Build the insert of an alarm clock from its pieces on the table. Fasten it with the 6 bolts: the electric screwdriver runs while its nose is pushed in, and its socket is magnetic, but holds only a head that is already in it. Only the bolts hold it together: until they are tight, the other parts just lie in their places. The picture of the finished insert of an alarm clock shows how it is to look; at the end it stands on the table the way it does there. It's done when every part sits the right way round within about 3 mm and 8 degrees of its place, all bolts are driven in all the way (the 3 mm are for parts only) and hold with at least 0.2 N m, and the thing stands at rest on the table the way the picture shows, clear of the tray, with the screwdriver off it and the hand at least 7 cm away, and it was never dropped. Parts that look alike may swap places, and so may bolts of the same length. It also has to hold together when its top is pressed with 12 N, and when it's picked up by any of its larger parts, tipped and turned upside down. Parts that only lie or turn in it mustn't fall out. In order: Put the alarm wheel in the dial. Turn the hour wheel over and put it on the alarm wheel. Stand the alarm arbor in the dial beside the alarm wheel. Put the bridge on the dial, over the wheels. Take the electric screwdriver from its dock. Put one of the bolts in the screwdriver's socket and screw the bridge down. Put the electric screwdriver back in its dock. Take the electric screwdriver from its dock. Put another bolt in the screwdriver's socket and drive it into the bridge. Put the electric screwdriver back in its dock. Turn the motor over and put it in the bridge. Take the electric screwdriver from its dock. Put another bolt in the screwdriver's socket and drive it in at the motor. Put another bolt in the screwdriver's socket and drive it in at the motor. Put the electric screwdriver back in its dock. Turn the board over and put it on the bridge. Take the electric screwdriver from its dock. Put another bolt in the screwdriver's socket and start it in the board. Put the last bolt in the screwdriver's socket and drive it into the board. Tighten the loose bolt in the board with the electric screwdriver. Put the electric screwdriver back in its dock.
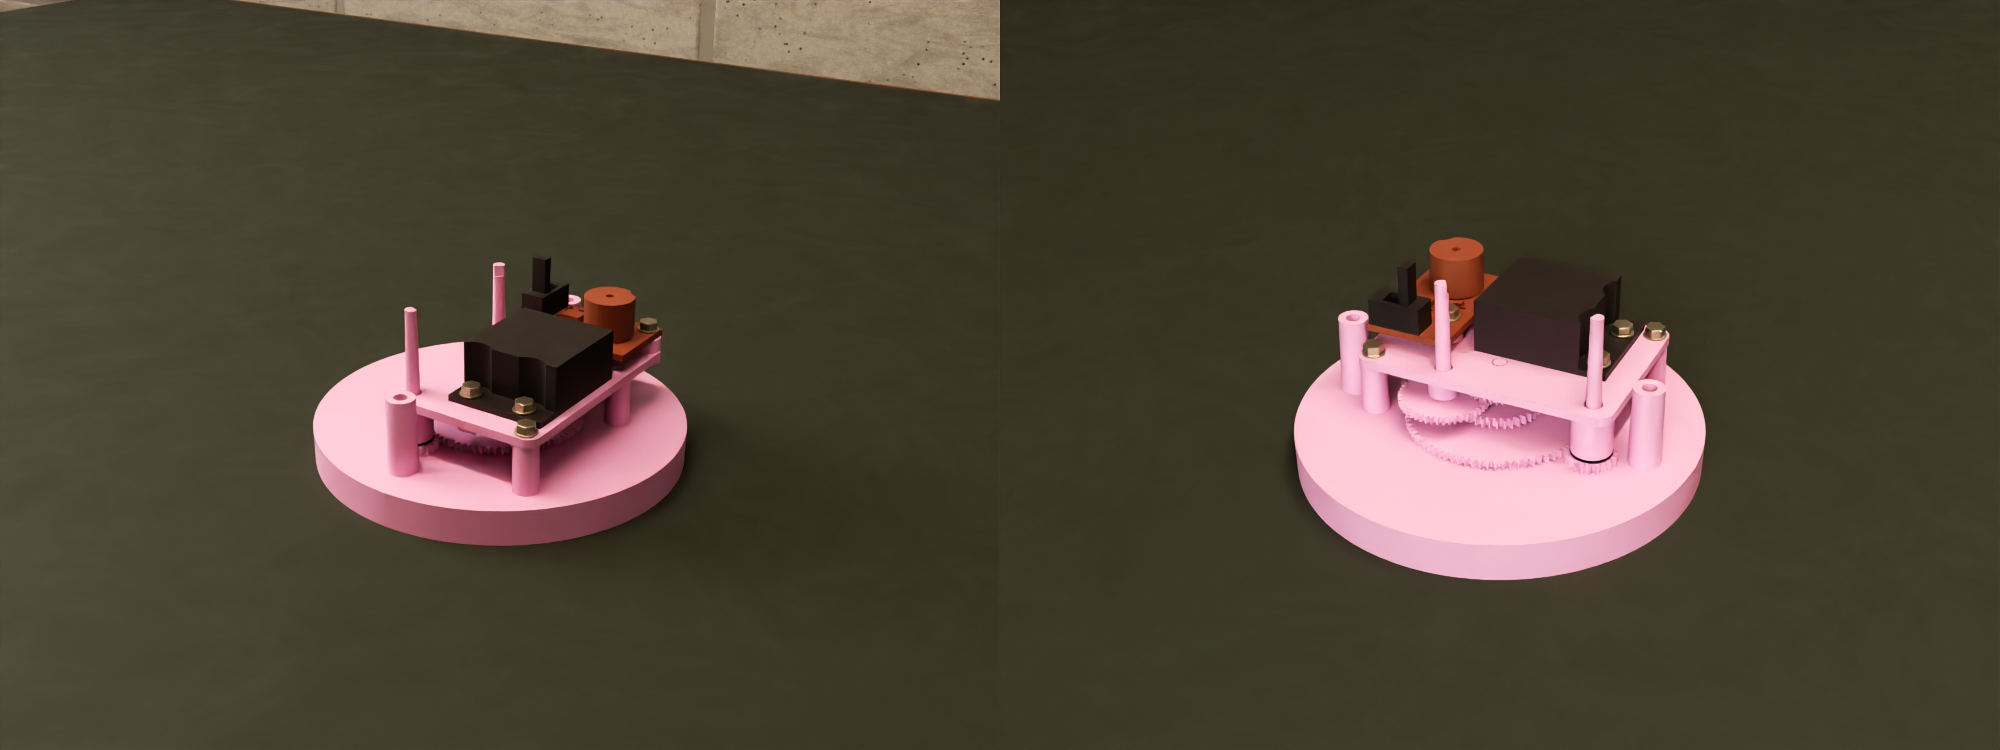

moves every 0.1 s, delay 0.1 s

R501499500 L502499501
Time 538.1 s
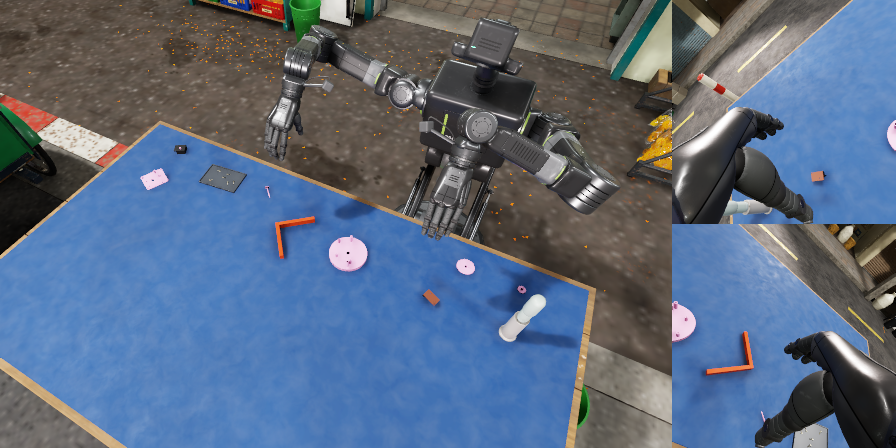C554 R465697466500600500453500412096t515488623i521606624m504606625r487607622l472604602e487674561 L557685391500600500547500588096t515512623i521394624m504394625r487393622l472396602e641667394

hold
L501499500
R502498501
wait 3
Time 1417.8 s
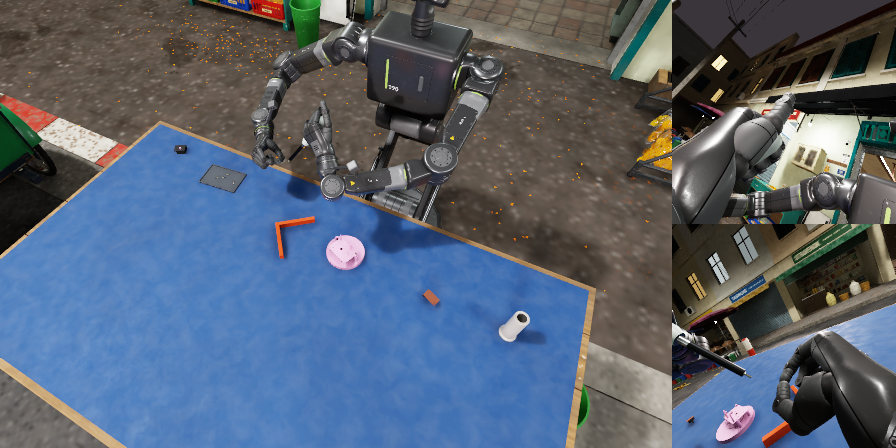C554 R453724472567527431440464428000t518539606i519551607m507543569r490541562l479540556e454717597 L495677476532485594573567486000t565405579i521455585m505462579r489466573l471454574e571697443

B498506500
B498506500
Li500501495 B498506500
B498505500
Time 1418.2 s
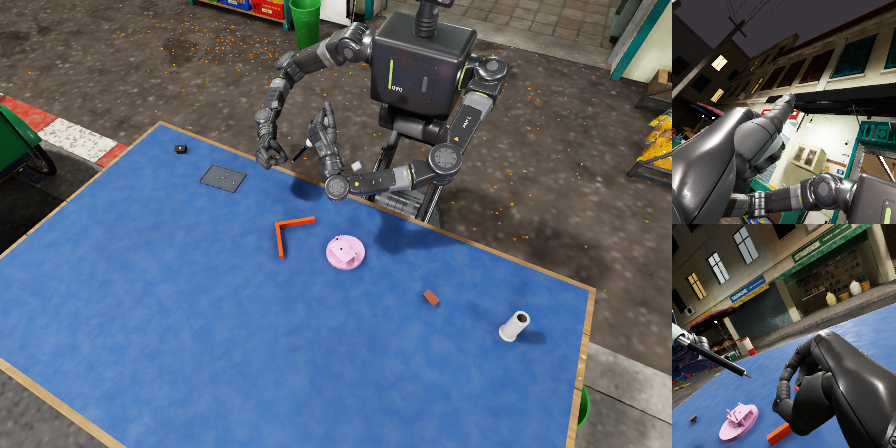C554 R456724471567527431440464428000t518539606i519551607m507543569r490541562l479540556e457717597 L498677476532485594573567486000t565405579i521456585m505462579r489466573l471454574e574697442

B499504500
Lr499500495 B499503500
B499502500
B499502500
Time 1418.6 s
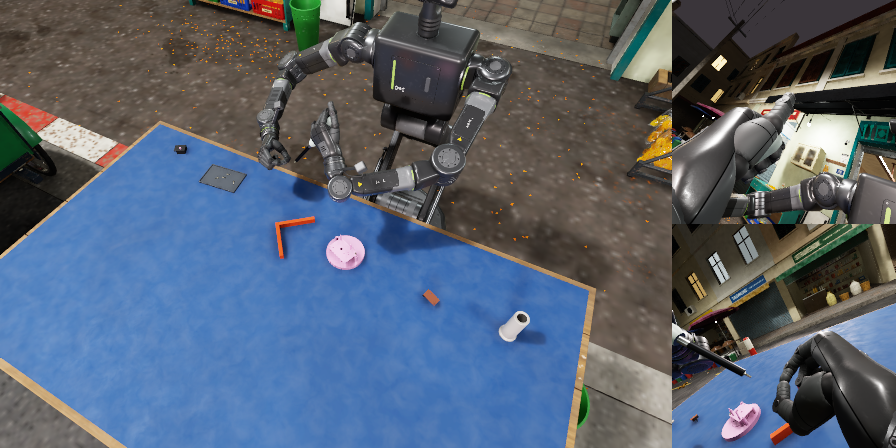C554 R458724471567527431440464428000t518539606i519551607m507543569r490541562l479540556e458717596 L500677475532485594573567486000t566405579i521456584m505462579r489466573l471454574e575697442

L502498501
hold
hold
hold
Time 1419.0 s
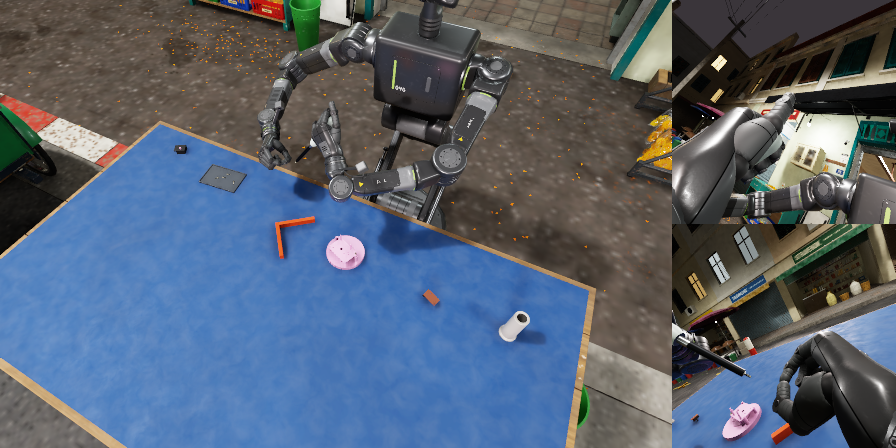C554 R458724471567527431440464428000t518539606i519551607m507543569r490541562l479540556e459717596 L500677475532485594573567486000t566405579i521456584m505462578r489466573l471455574e576697442

hold
hold
hold
hold
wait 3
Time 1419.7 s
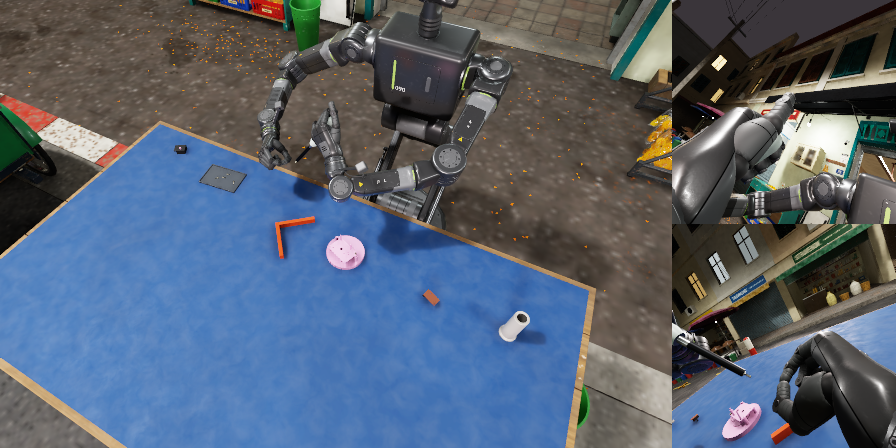C554 R458724471567527431440464428000t518539606i519551607m507543569r490541562l479540556e459717596 L500677475532485594573567486000t566405579i521456584m505462578r489466573l471455574e576697442

hold
hold
hold
hold
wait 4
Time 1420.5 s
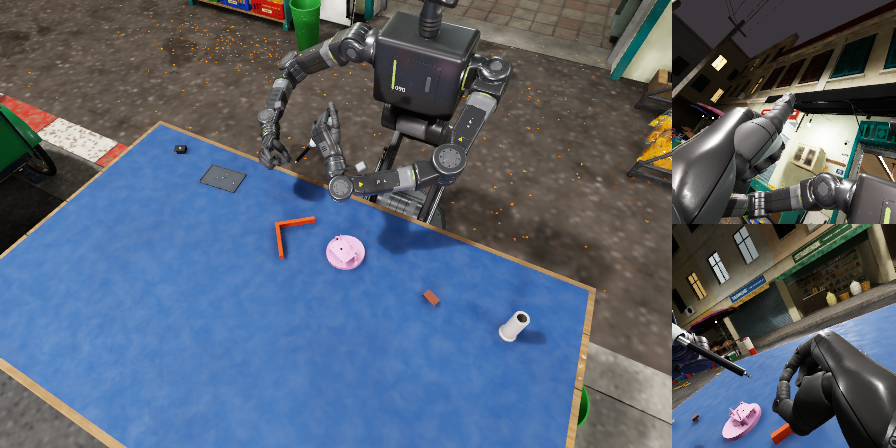C554 R458724471567527431440464428000t518539606i519551607m507543569r490541562l479540556e459717596 L500677475532485594573567486000t566405579i521456584m505462578r489466573l471455574e576697442

hold
hold
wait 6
R502499500t500500501i500500501l500499501 L502499500
R504500498501499502500t501491510i498510511m500500502r500500501 L501500497500498499500
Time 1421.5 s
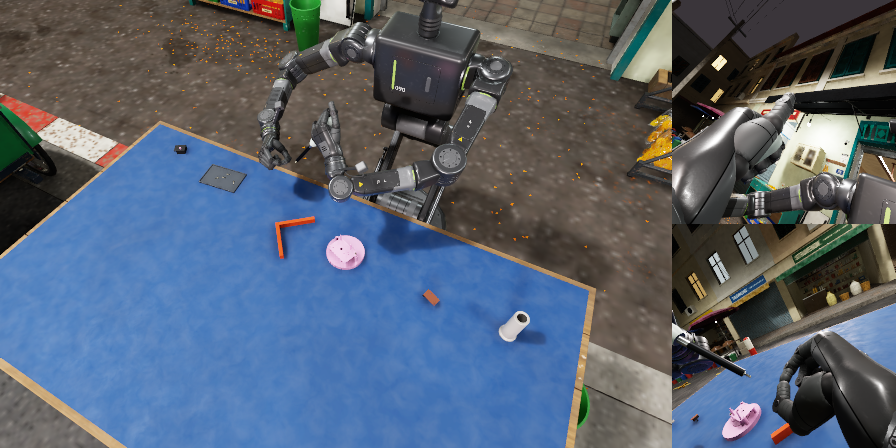C554 R458724471567527431440464428000t518539606i519551607m507543569r490541562l479540556e459717596 L500677475532485594573567486000t566405579i521456584m505462578r489466573l471455574e576697442

R506501495501497505500t497469519i495535519r500500502l500499502 L500501493500495498500
R510502491502495509500t498458516i495546515m500500504l501499502e494500490 L499502488501492497500
R513504488503494512500t499465507i498540504r500500502l500500502 L499503483502490495500
R516506485504493514500t499478499r500500502l500500502e489496483 L497505480503488494500
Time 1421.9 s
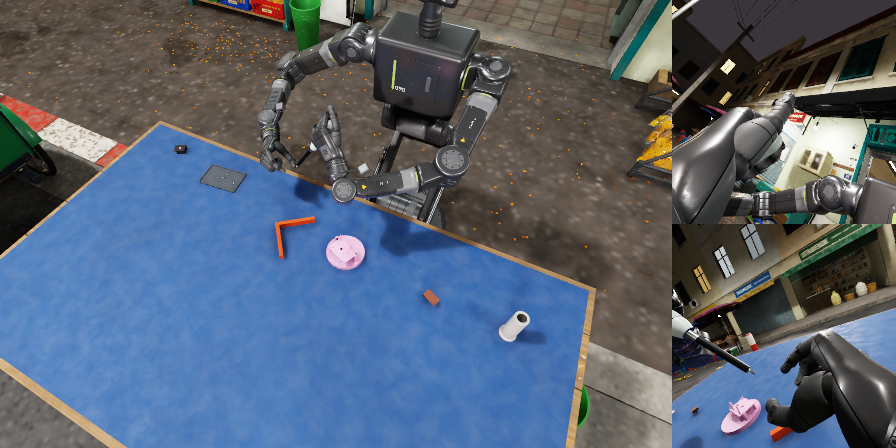C554 R461726468567535435447461425048t516505625i514591627m507543573r490541564l479539558e456716592 L499678472523482596577564493000t566405579i521456584m505462578r489466573l471455574e581698440

R518506484504492515500i501507498 L496506477503486493500
R519507484504492516500 L496507477503485492500
R519507484505492517500 L497506477503485492500
R520507483505491517500t500499500 L497505478502485492500
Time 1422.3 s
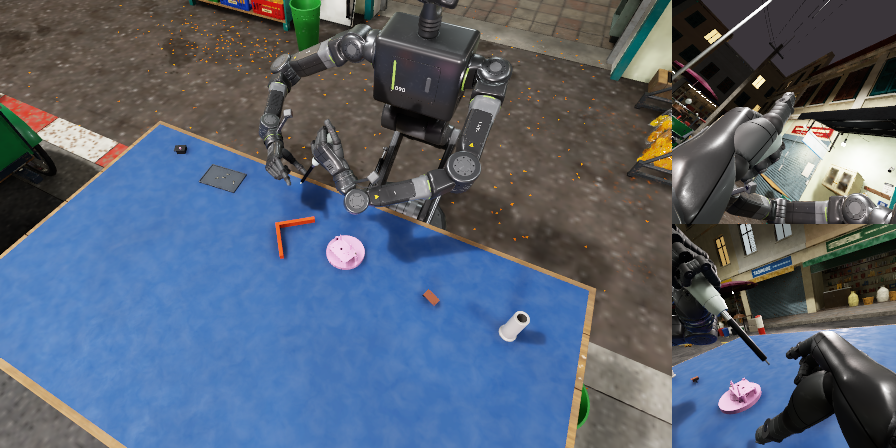C554 R468730462565553445466456417067t515490624i515601625m507543574r490541566l478539560e450712584 L496681462502476597583554512000t566405579i521456584m505462578r489466573l471455574e589701437

R520506483504491516500 L496505477502485492500
R520506484504492516500r500499500 L496506476503484492500
R520506485505492516500 L496506477503484492500
R521506485505492516500 L497505478503485492500
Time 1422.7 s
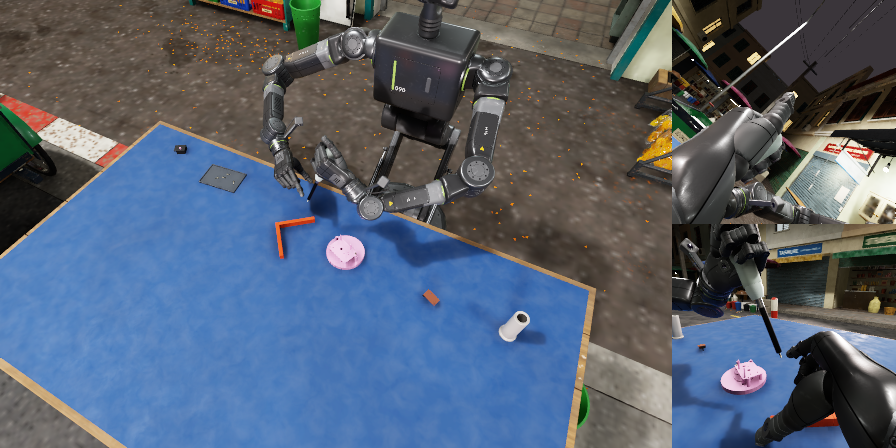C554 R476734455556571457487456411068t515489624i515602625m507543574r490540566l478539560e445707573 L492684452477473594584543533000t566405579i521456584m505462578r489466573l471455574e598702434

R521508485504491517500e495494470 L497505478503485492500
R519508485504491516500 L497506478503485492500
R518507485504492516500 L497505478503485492500
R520507484504492516500 L496504478502485492500
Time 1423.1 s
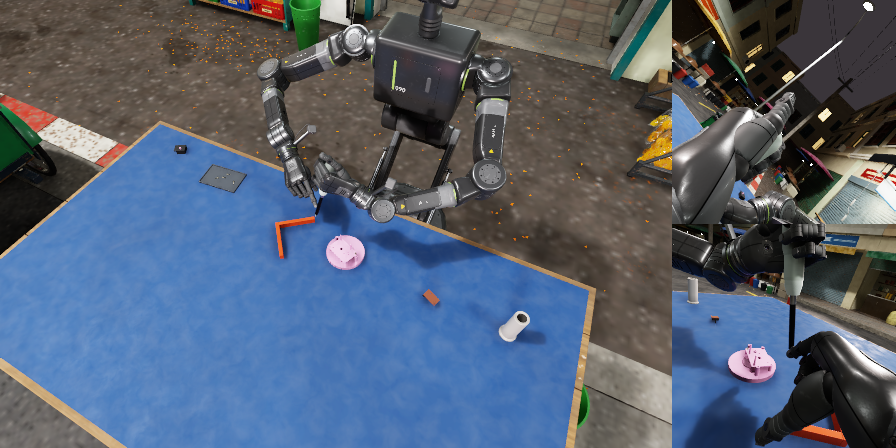C554 R483739449543585469508462408068t515489624i515602625m507543574r490540566l478539560e444706560 L489687442455473585579531552000t566405579i521456584m505462578r489466573l471455574e605704434

R521507483504491517500 L495503479502485492500
R521507483505491517500 L495504479503485491500
R520508484504492516500 L495505478503485491500
R518508484504493515500 L496504480503486492500i500501495
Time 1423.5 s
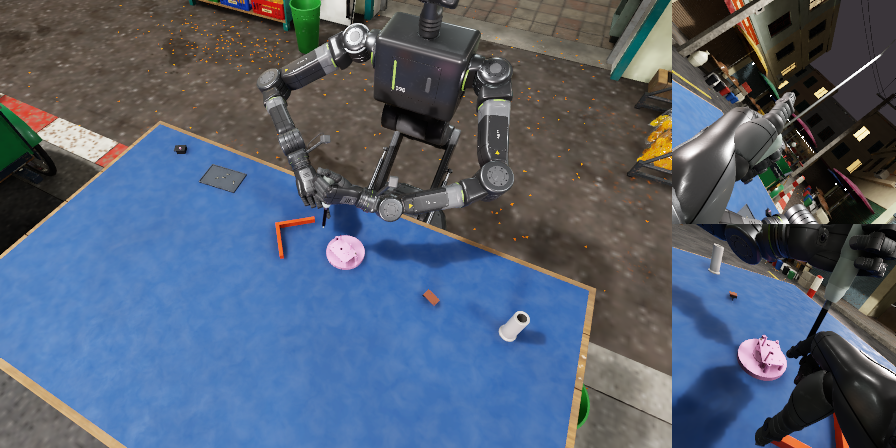C554 R491743442525595479528473408068t515489624i515602625m507543574r490540566l478539560e446707545 L486689432434476572569519570000t566405579i521456584m505462578r489466573l471455574e609705434

R513508484503494513500 L496505484502488494500
R507509484502495509500 L498510490501492496500
R501512485 L499515496500496498500
R498511487 L500515500
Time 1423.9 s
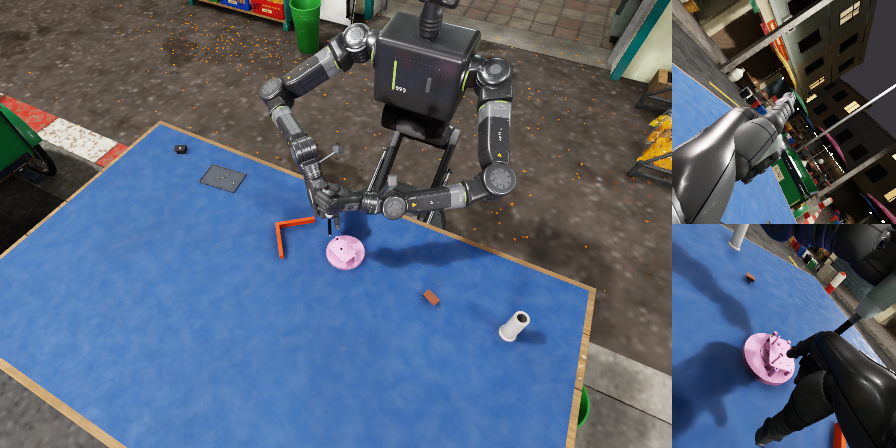C554 R494747435511598485539482410068t515489624i515602625m507543574r490540566l478539560e449708535 L484694425423480561559512579000t566405579i521456584m505462578r489466573l471455574e610709435

R497508490500500501500 L501512501500500499500
R498504494 L501506501
hold
L501498502
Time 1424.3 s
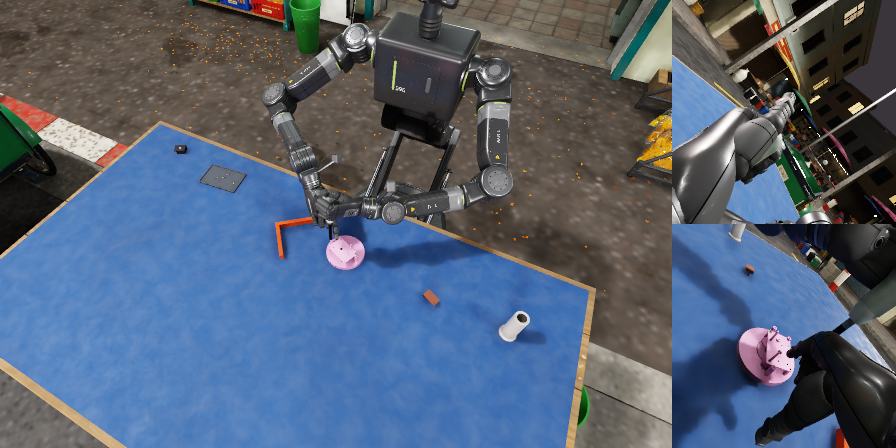C554 R493751431510598485539482410068t515489624i515602625m507543574r490540566l478539560e451709533 L484698425423480560559511580000t566405579i521456584m505462578r489466573l471455574e609710436

hold
hold
hold
hold
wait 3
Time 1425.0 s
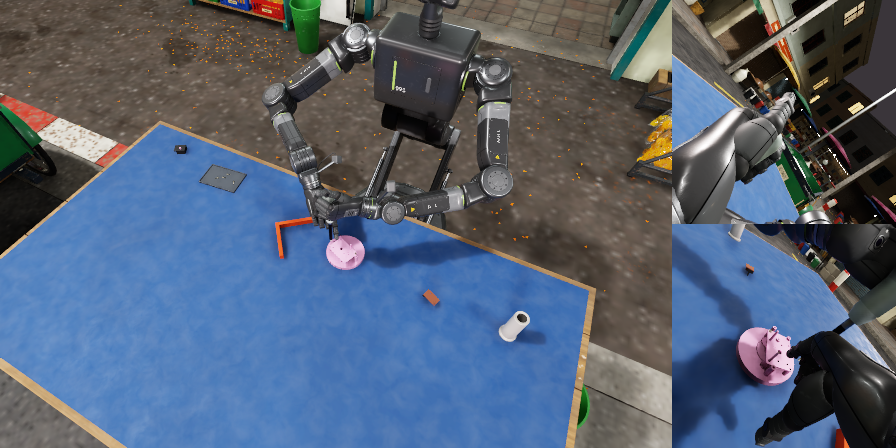C554 R493751431510598485539482410068t515489624i515602625m507543574r490540566l478539560e451709533 L484698425423480560559511580000t566405579i521456584m505462578r489466572l471455574e610710436

hold
hold
hold
hold
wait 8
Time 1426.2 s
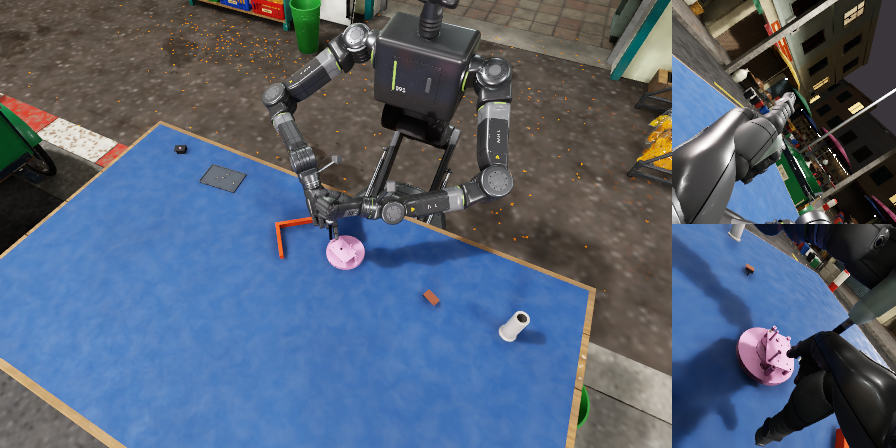C554 R493751431510598485539482410068t515489624i515602625m507543574r490540566l478539560e451709533 L484698425423480560559511580000t566405579i521456584m505462578r489466572l471455574e610710436

hold
hold
hold
hold
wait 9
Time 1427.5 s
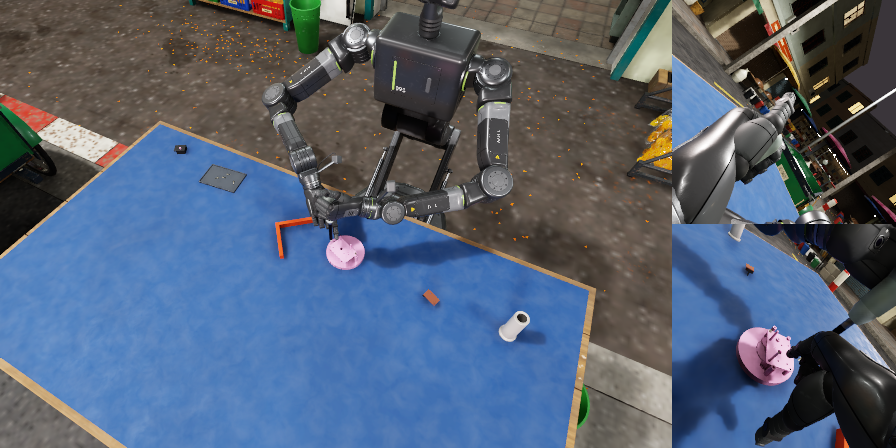C554 R493751431510598485539482410068t515489624i515602625m507543574r490540566l478539560e451709533 L484698425423480560559511580000t566405579i521456584m505462578r489466572l471455574e610710436

hold
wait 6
L501499501
R501501501 L500503501
R500503502 L499508500
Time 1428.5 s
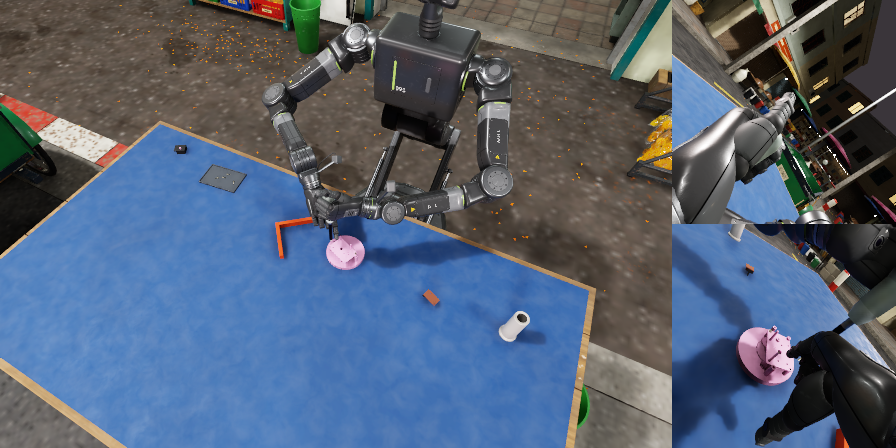C554 R493751431510598485539482410068t515489624i515602625m507543574r490540566l478539560e451709533 L484699425423480560559511580000t566405579i521456584m505462578r489466572l471455574e609711436

R499505502 L499511500
R499504501 L499511500
R499504501 L499508500
R500504501 L500506500
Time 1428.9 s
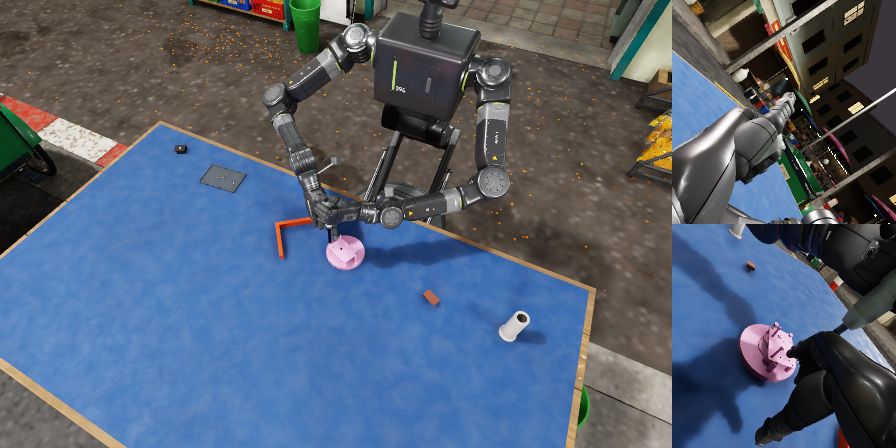C554 R492753431510598485539482410068t515489624i515602625m507543574r490540566l478539560e451710533 L483704425423480560559511580000t566405579i521456584m505462578r489466572l471455574e608713437

R500503501
R501501501 L501500501
hold
hold
hold
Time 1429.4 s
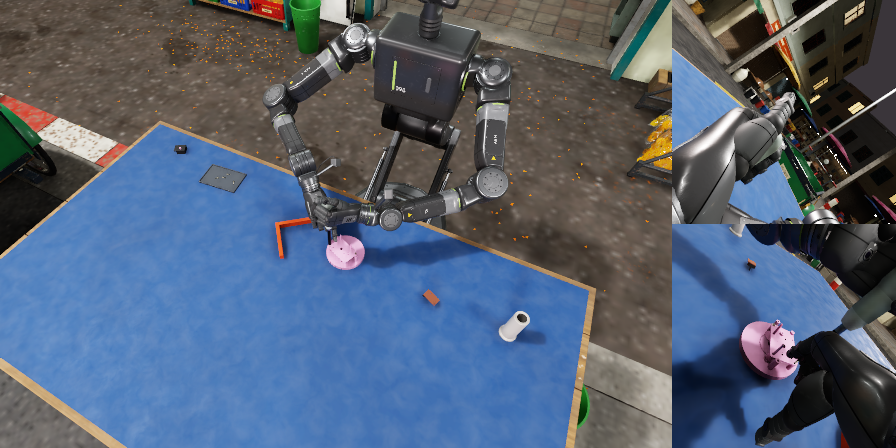C554 R492755431510598485539482410068t515489624i515602625m507543574r490540566l478539560e451710534 L483705425423480560559511580000t566405579i521456584m505462578r489466572l471455574e608713438

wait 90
L501498500
hold
L500499500
hold
L501499501
L501499501
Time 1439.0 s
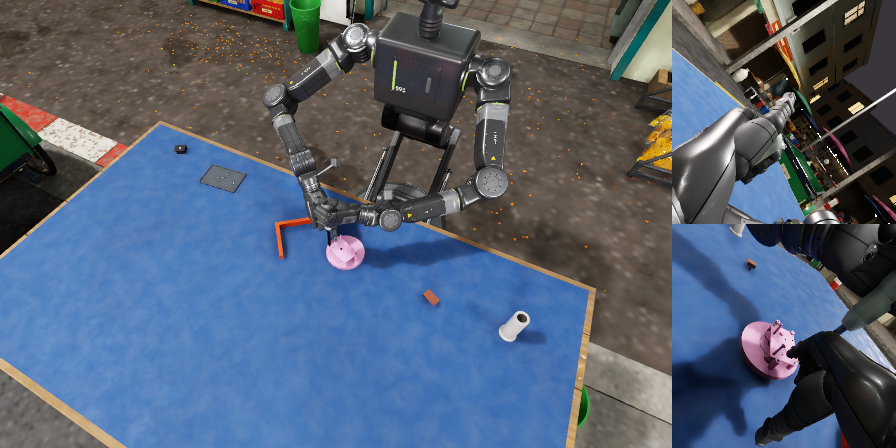C554 R492755431510598485539482410068t515489624i515602625m507543574r490540566l478539560e451710534 L483705424423480560559511580000t566405579i521456584m505462578r489466572l471455574e607713438

hold
L501499500
L501500500
L501500501
L501500501
hold
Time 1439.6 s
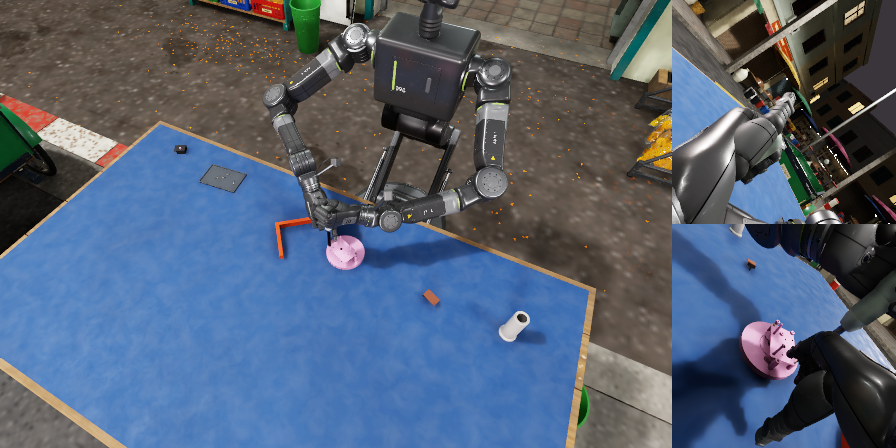C554 R492754432510598485539482410068t515489624i515602625m507543574r490540566l478539560e451710534 L483706424423480560559512580000t566405579i521456584m505462578r489466572l471455574e607713438

L501498501
hold
L501498500
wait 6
L502497501
L502496501
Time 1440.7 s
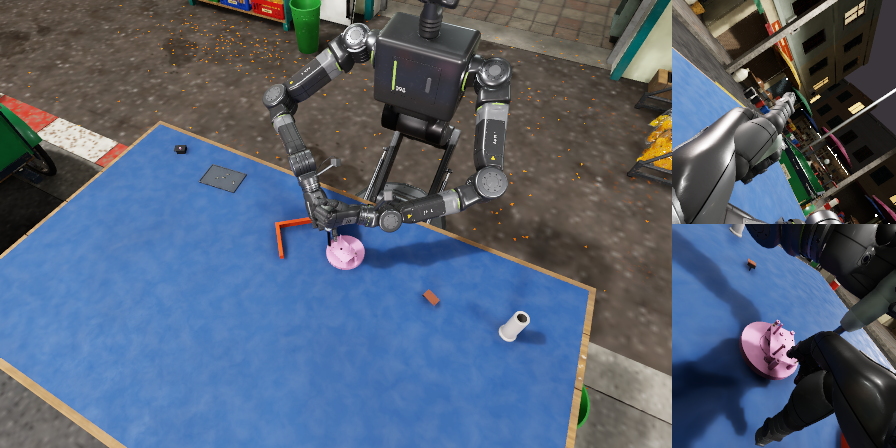C554 R492755431510598485539482410068t515489624i515602625m507543574r490540566l478539560e451710534 L483706424423480560559511580000t566405579i521456584m505462578r489466572l471455574e607713438

L501496500
hold
hold
hold
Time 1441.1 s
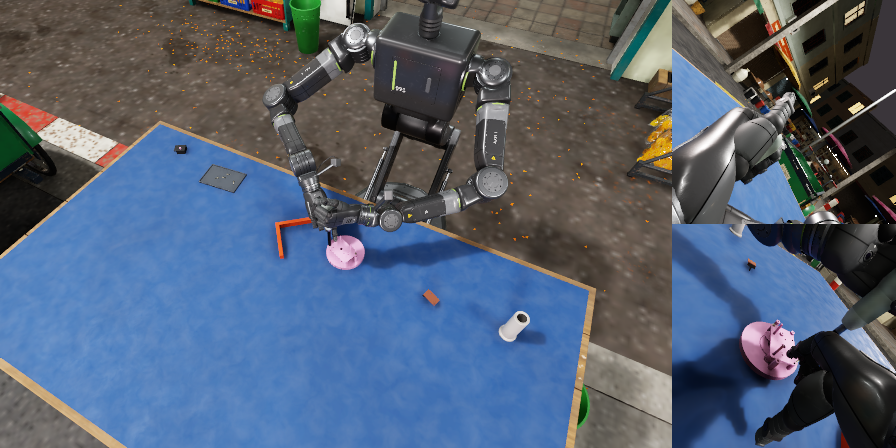C554 R492755431510598485539482410068t515489624i515602625m507543574r490540566l478539560e451710534 L483705424423480560559511580000t566405579i521456584m505462578r489466572l471455574e607713437

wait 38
L501498502
L501499503
hold
L502500501
L502500501
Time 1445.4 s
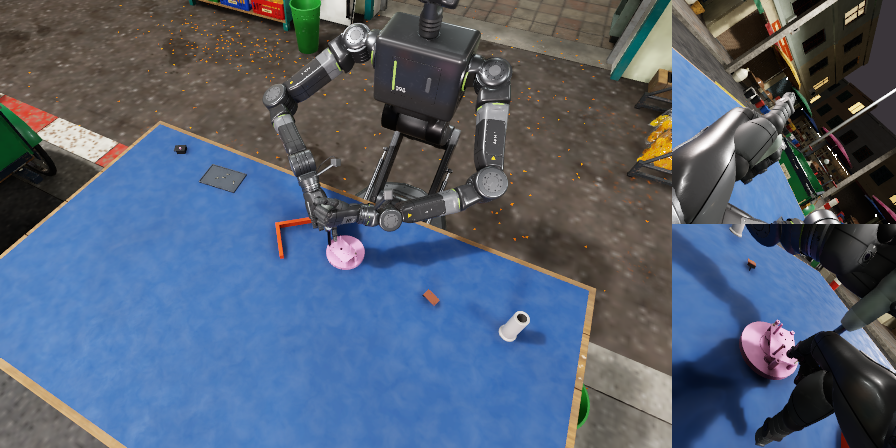C554 R492755431510598485539482410068t515489624i515602625m507543574r490540566l478539560e451710534 L483705424423480560559511580000t566405579i521456584m505462578r489466572l471455574e607713438

hold
L501499501
L500500501i500501495
hold
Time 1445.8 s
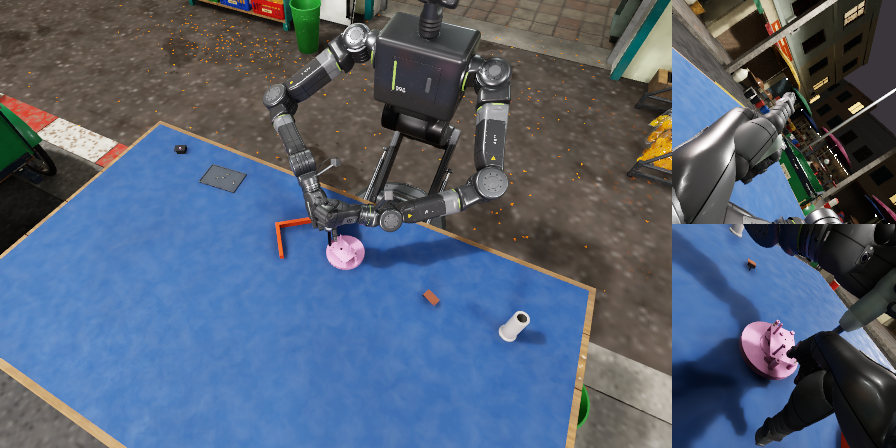C554 R492755431510598485539482410068t515489624i515602625m507543574r490540566l478539560e451710534 L483706424423480560559511580000t566405579i521456584m505462578r489466572l471455574e607714438

hold
hold
L501499501
hold
L501499502
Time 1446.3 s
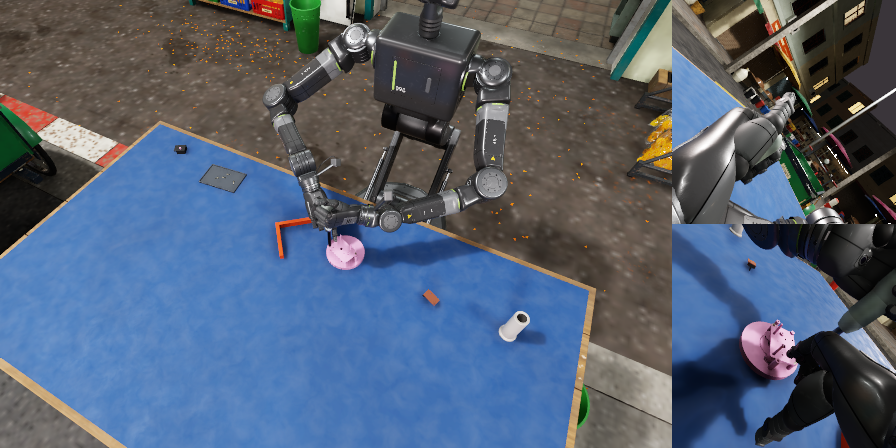C554 R492755431510598485539482410068t515489624i515602625m507543574r490540566l478539560e451710534 L483707425423480560559511580000t566405579i521456584m505462578r489466572l471455574e607714438

hold
L501499501
L501499501
hold
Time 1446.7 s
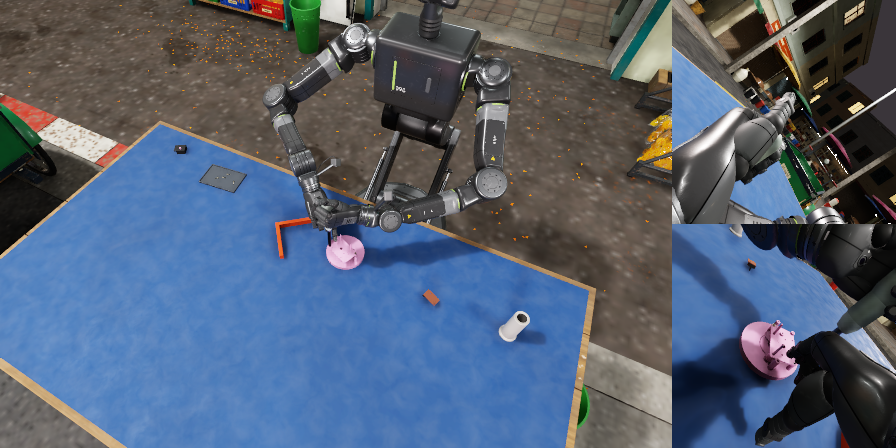C554 R492755431510598485539482410068t515489624i515602625m507543574r490540566l478539560e451710534 L483707425423480560559511580000t566405579i521457584m505462578r489466572l471455574e607714438

L501499501
hold
L501500501
L502500501
L501498501
L501498500
hold
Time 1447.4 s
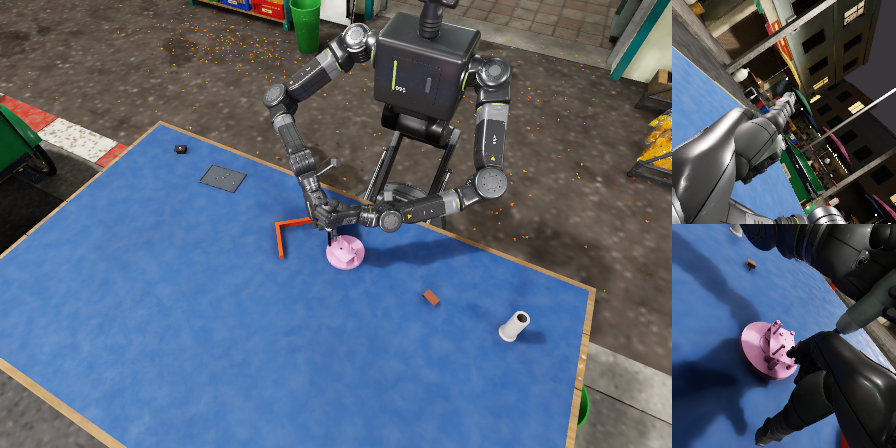C554 R492755432510598485539482410068t515489624i515602625m507543574r490540566l478539560e451710534 L483707425423481560559511580000t566405579i521457584m505462578r489466572l471455574e607714438

hold
hold
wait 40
L501497502
hold
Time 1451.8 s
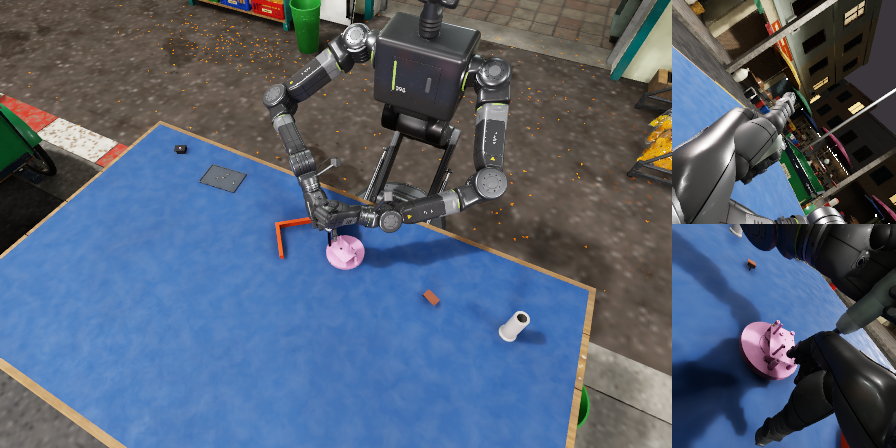C554 R492755431510598485539482410068t515489624i515602625m507543574r490540566l478539560e451710534 L483707425423480560559511580000t566405579i521457584m505462578r489466572l471455574e607714438

L501497502
hold
hold
hold
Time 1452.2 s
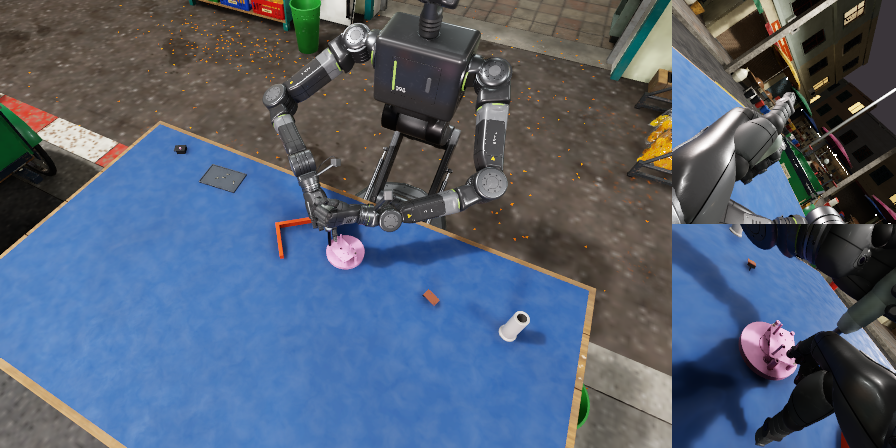C554 R492755431510598485539482410068t515489624i515602625m507543574r490540566l478539560e451710534 L483707425423480560559511580000t566405579i521457584m505462578r489466572l471455574e608714438

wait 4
L501499501500500499500
L501499500
hold
hold
L502499501
hold
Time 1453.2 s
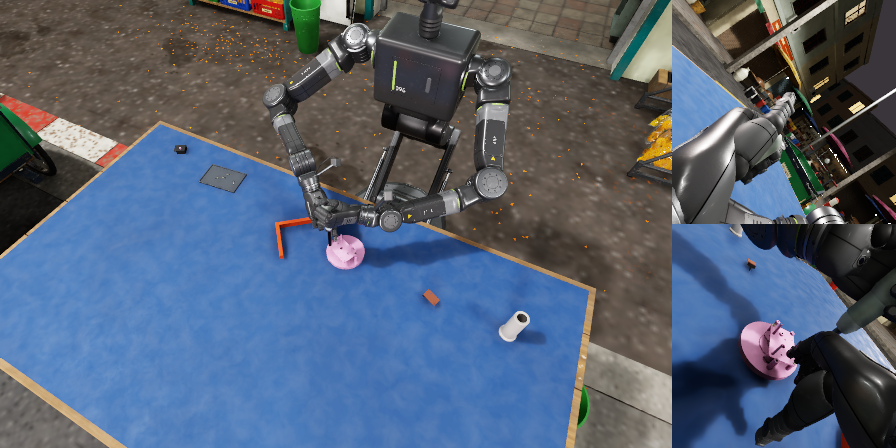C554 R492755431510598485539482410068t515489624i515602625m507543574r490540566l478539560e451710534 L483707425423480560559511580000t566405579i521457584m505462578r489466572l471455574e608714438

L502500501
hold
L500500500
L500500500
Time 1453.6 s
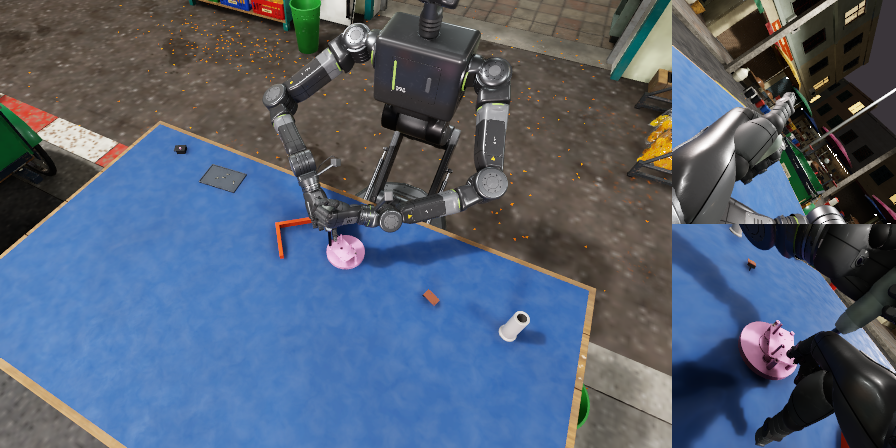C554 R492754432510598485539482410068t515489624i515602625m507543574r490540566l478539560e451710534 L483707425423480560559511580000t566405579i521457584m505462578r489466572l471455574e608714438

L501498501
L502498501
hold
hold
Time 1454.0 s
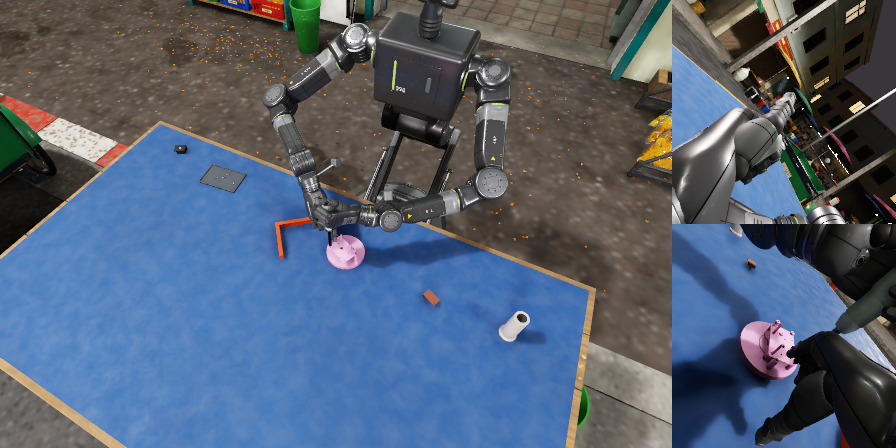C554 R492755431510598485539482410068t515489624i515602625m507543574r490540566l478539560e451710533 L483707425423481560559511580000t566405579i521457584m505462578r489466572l471455574e608714438

hold
hold
hold
hold
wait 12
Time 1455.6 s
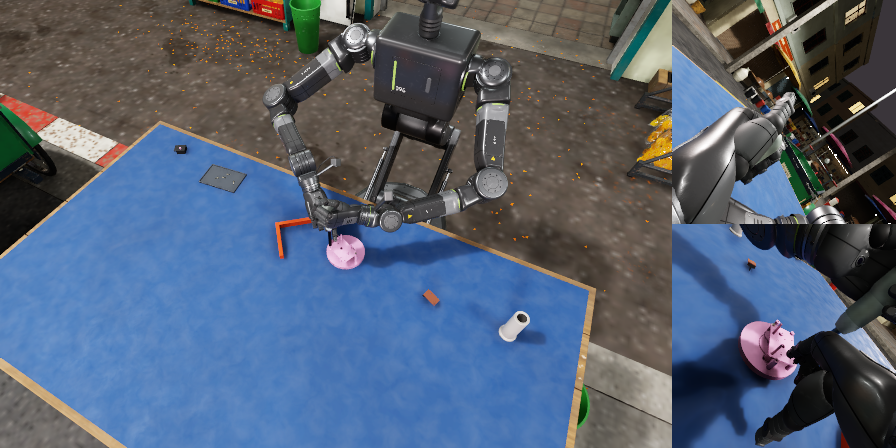C554 R492755431510598485539482410068t515489624i515602625m507543574r490540566l478539560e451710534 L483707425423480560559511580000t566405579i521457584m505462578r489466572l471455574e608714438

hold
hold
hold
hold
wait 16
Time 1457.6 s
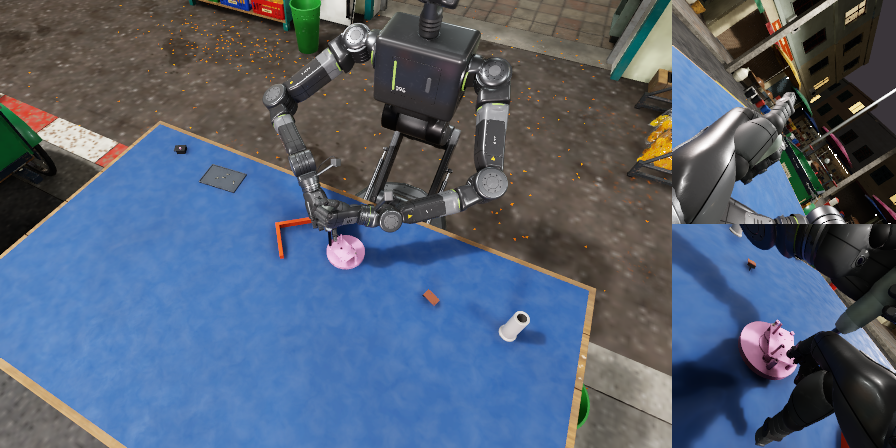C554 R492755431510598485539482410068t515489624i515602625m507543574r490540566l478539560e451710534 L483707425423480560559511580000t566405579i521457584m505462578r489466572l471455574e608714438

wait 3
L501497501
hold
L501497501
L501497502
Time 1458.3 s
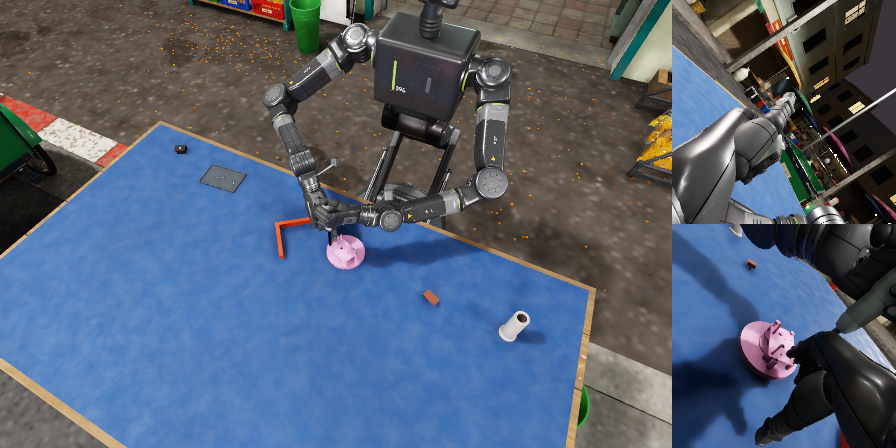C554 R492755431510598485539482410068t515489624i515602625m507543574r490540566l478539560e451710534 L483707425423481560559511580000t566405579i521457584m505462578r489466572l471455574e608714438

hold
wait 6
L501499501
hold
L501500501
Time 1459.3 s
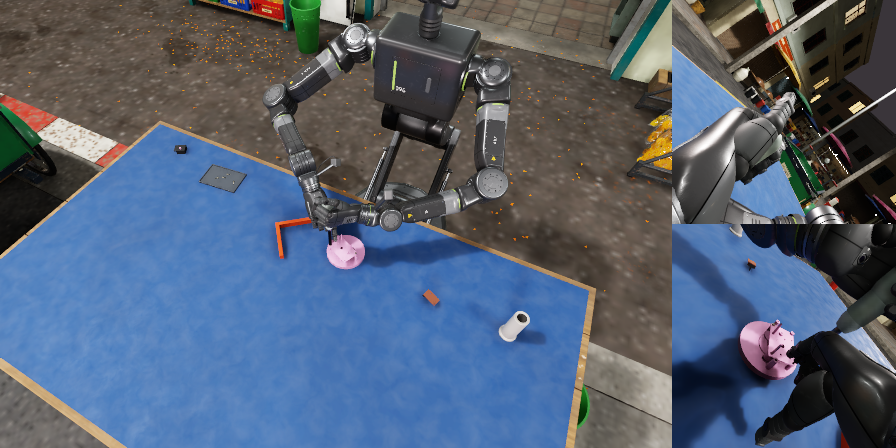C554 R492755431510598485539482410068t515489624i515602625m507543574r490540566l478539560e451710534 L483707425423481560559511580000t566405579i521457584m505462578r489466572l471455574e608714438

hold
hold
L500499501
L500500501
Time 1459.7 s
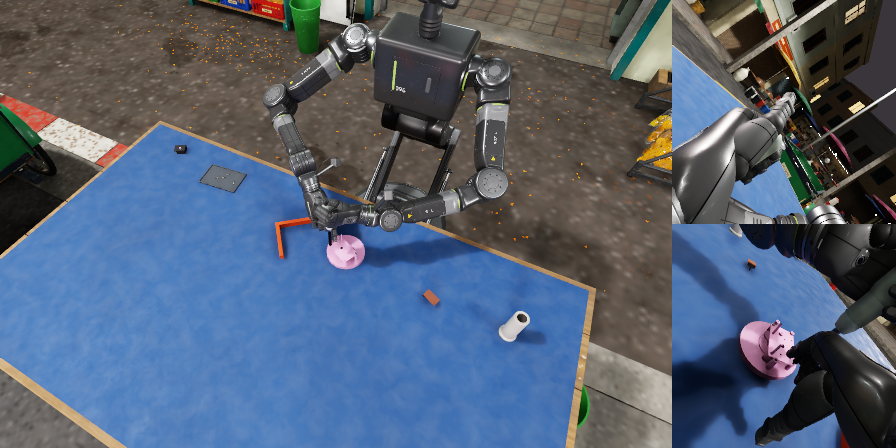C554 R492755431510598485539482410068t515489624i515602625m507543574r490540566l478539560e451710534 L483707425423481560559511580000t566405579i521457584m505462578r489466572l471455574e608714438

hold
L501498501
hold
hold
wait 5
